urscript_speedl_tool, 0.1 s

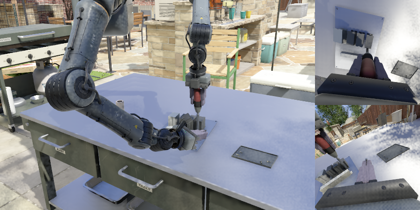R 155 502 989, 77 22 60, 57 18 -80, 2. L 160 444 1188, 3 100 7, 90 0 -43, 34. Base. Camera 601, -1 36 93, 100 3 0

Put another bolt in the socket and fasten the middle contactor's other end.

speedl(in_tool([0.006, -0.055, -0.038, 0.01, 0.46, -1.00]), a=5) # right
rq_move(255) # right
speedl(in_tool([0.000, 0.000, 0.000, 0.00, 0.00, 0.00]), a=5) # left
rq_move(228) # left
set_base([0.000, 0.000, 0.00])
